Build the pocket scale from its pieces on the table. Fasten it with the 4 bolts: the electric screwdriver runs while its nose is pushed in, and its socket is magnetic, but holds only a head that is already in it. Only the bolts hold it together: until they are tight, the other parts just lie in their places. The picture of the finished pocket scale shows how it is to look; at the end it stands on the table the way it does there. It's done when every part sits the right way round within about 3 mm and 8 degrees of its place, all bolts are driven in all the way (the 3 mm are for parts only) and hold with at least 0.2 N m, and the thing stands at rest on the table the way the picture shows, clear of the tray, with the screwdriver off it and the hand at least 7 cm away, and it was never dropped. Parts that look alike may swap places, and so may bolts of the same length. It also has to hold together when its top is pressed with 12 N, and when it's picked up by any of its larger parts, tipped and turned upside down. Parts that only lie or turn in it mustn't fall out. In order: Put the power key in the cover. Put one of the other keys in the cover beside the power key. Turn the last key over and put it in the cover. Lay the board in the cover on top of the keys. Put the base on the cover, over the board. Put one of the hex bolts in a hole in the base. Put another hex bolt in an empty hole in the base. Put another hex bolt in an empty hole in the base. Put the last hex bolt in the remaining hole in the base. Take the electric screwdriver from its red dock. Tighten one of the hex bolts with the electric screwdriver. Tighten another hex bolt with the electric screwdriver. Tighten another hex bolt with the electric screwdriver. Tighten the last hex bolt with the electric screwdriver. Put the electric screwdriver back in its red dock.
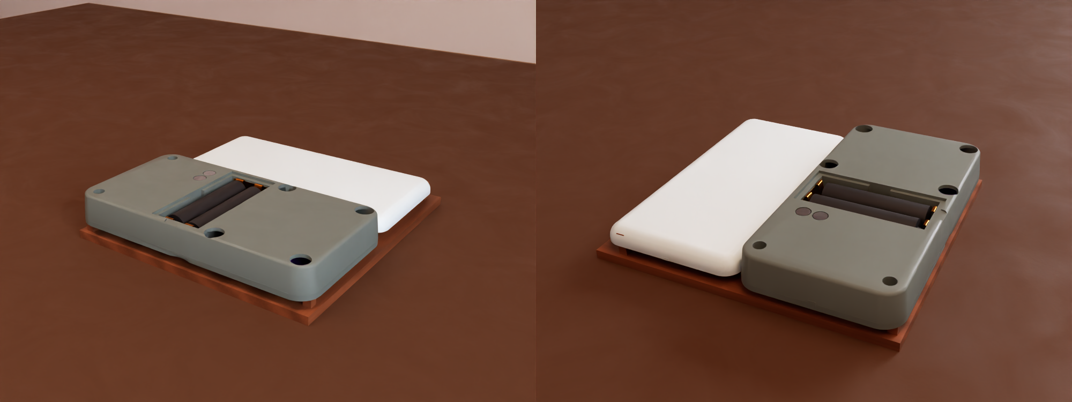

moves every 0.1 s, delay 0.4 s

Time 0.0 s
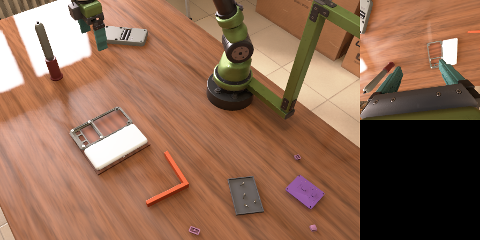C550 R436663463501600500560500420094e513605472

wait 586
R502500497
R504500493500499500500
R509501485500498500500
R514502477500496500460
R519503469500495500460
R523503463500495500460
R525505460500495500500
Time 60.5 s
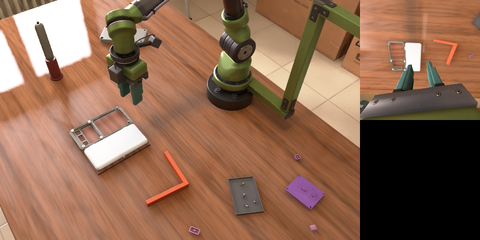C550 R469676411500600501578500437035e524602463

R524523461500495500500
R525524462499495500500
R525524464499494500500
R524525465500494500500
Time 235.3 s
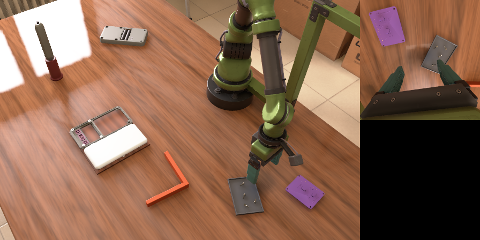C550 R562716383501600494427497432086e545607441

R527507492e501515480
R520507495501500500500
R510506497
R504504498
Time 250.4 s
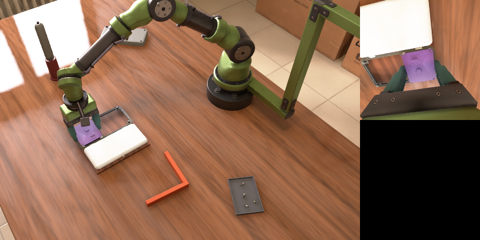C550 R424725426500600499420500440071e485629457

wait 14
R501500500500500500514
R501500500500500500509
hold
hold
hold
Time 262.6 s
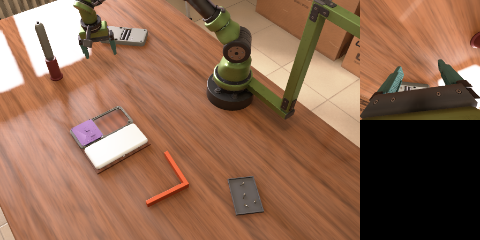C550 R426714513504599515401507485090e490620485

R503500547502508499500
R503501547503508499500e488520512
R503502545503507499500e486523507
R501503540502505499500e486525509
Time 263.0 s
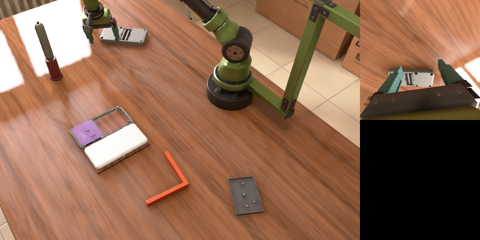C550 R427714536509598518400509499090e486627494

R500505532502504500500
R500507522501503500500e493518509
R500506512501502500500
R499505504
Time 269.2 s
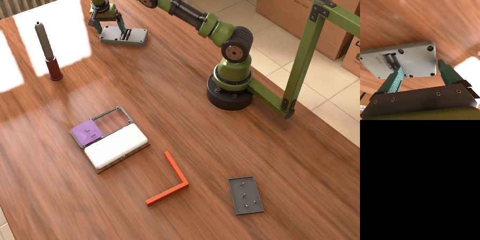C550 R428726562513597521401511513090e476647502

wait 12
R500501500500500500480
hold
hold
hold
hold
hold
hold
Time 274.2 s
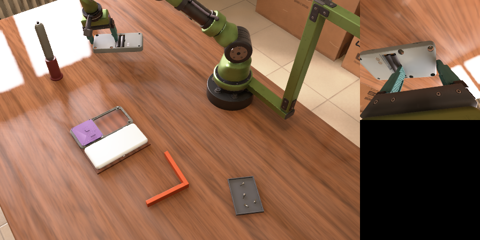C550 R426712524508597523401511490082e485626477

R496496452500492499500
R497496452500492500500
R498496452500492500500
R497496452500492499500
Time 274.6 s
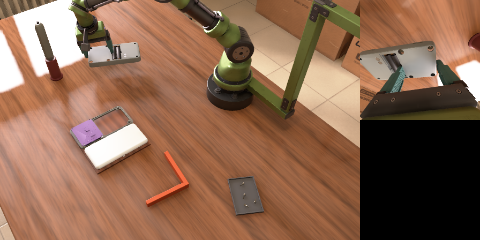C550 R425711506505597524403510480082e488623470

R495497451499491499500
R495499451499491500500
R497499451500492500500
R498499451500492500500
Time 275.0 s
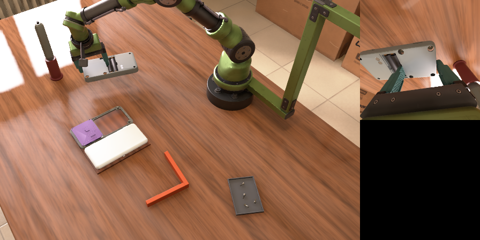C550 R423709483503597525406511467082e492621459

R498499451500492500500
R498499451500492499500
R497499450500492499500
R497501454500492500500
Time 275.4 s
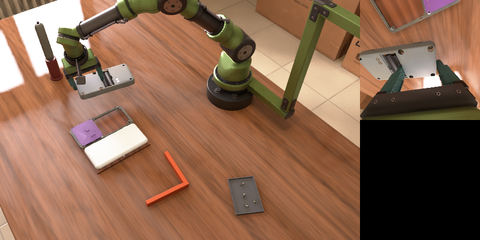C550 R422708462499597525411511455082e494622452

R498503460500493500500
R499504470500495500500
R500505479500496500500
R500506488
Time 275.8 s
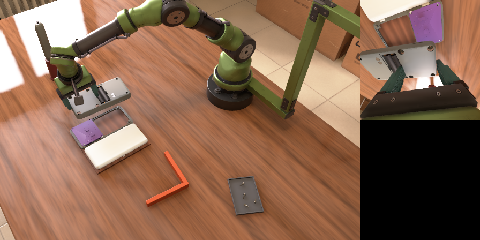C550 R421708441497597525417511445082e494626444

R500505495
R500503499
hold
hold
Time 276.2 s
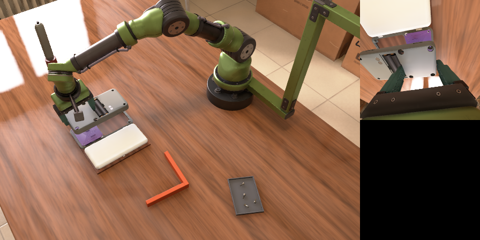C550 R421711431495597525420511440082e493629440

hold
hold
hold
hold
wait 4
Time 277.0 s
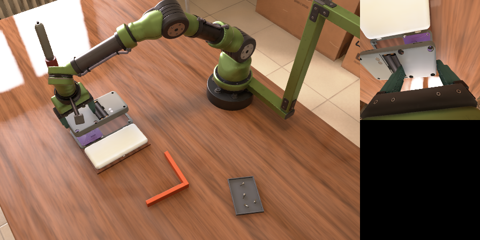C550 R420712431495597525420511441082e493629440

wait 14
R500501500
R501504498
R502509496
R504514495500499500500
R505516495500499501500
R505515495
R503512496
R501509499
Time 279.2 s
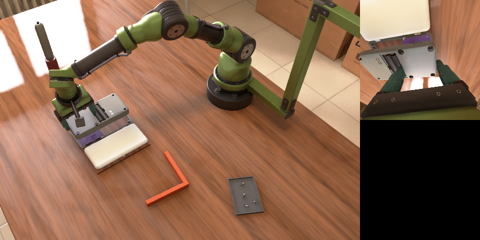C550 R421714430495597525420511441082e493630439

R500506500
R500504501
R501502501
R501501501
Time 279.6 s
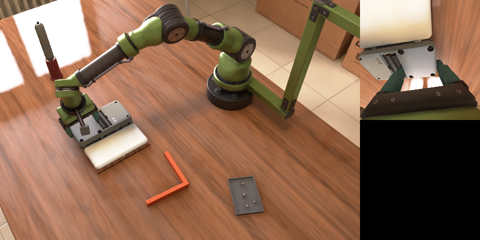C550 R423721428494597525421510440082e493632437

R501500500
R501500501500500500500
R502500501
R502500501
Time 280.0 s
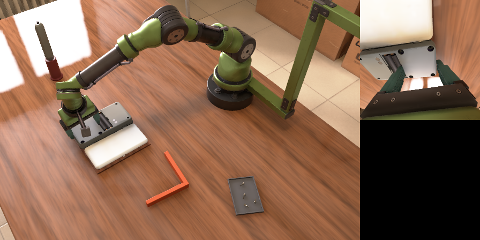C550 R423722429494597524421510440082e492632437

R502500501500500500500
R502500500500500501500
hold
R500500500
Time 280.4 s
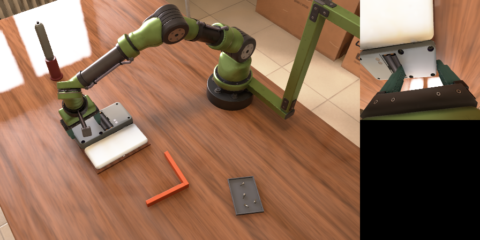C550 R423722429493597524421510440082e493631437

R499501501499500500500
hold
R498501501
hold
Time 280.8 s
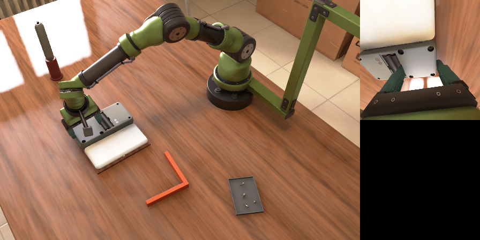C550 R424722429493597524421509440082e493631437

R499501500
R499501499
hold
R499501499
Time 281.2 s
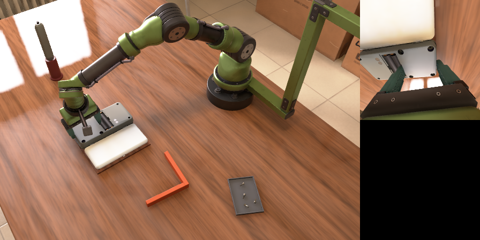C550 R423722429493597523420509440082e493631438

hold
hold
hold
R499501499500500501514
R499501499500500501506
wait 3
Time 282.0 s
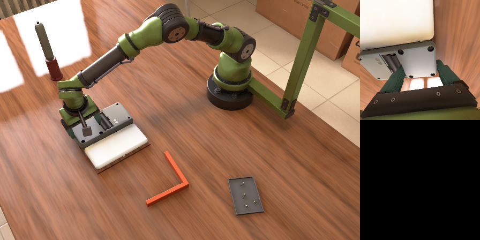C550 R423722429493597524420509440082e493631437

hold
hold
hold
hold
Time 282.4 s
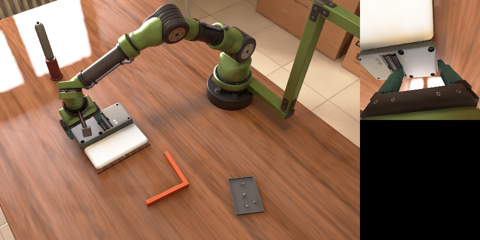C550 R423722429492597524420508440088e493631437

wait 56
R500501500499500500482
hold
R500501500500500500500
hold
hold
hold
hold
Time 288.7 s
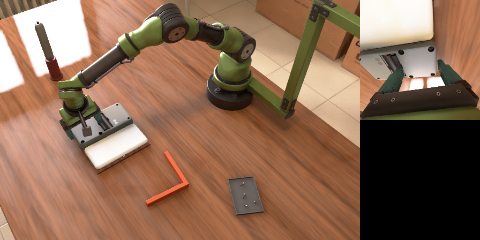C550 R423722429493597523420509440084e493631437

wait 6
R499500500
R498500499
hold
R499500498
R501501499
hold
R502500500
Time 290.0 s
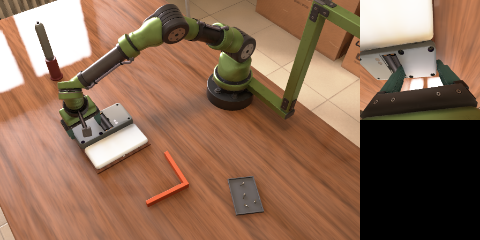C550 R423723429493597524420509440082e493632437

hold
R502501501
R501501502
R500500503
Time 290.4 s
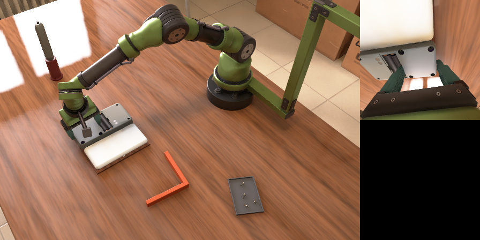C550 R423723429493597524420509440082e493631437

R499500503
R498500502
R498500501
R498500500
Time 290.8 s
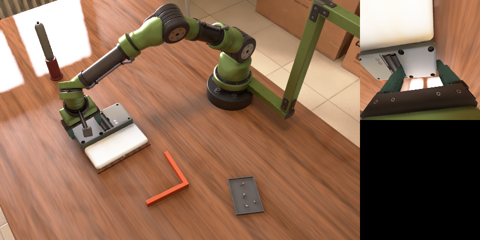C550 R423723429493597523420508440082e493631437

R498500499
hold
R499500499
hold
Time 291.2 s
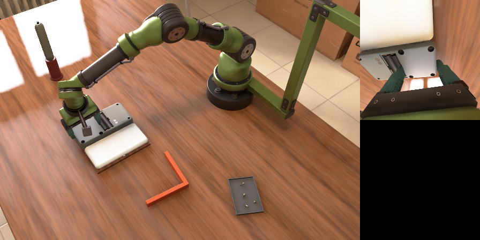C550 R423723429493597523420509440082e493631438

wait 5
R500500499500500501514
R500500499500500501506
hold
R499500499499500500500
hold
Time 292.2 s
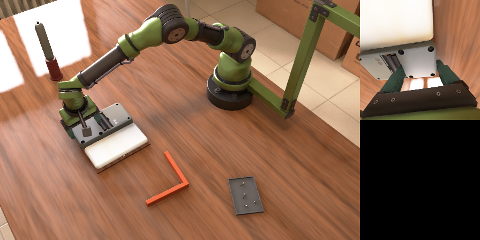C550 R423723429493597524420509440082e493631437

R500500501500500500500
hold
R500500500
hold
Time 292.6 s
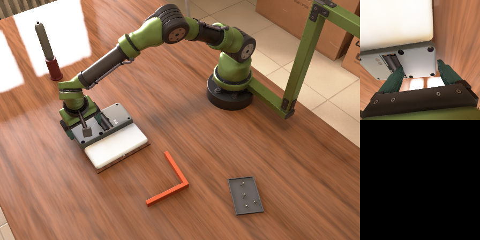C550 R423723429492597523420508440088e493631437

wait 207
R500497500
R500492501
R502486499500499500500
R506482497500497500500
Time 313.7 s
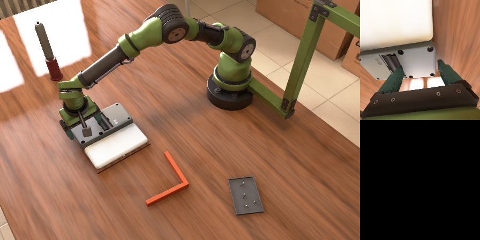C550 R423723429492597523420508440088e493631437

R513481494499494500500
R520483491499490499500
R527489487499487499500
R533495485498484499460
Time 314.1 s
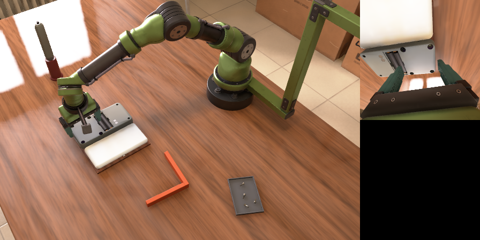C550 R424719428492597523421508439088e494630438

R536499483498482499460
R538500482498482498460
R538501483499482498500
R538501484499482498500
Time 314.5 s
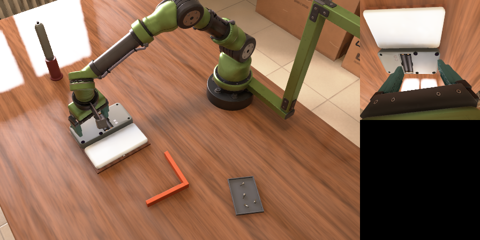C550 R435712423489598519434507425088e504619440

R538500484499481498460
R539500483498481498472
R538500483498482498500
R538501483499482498500
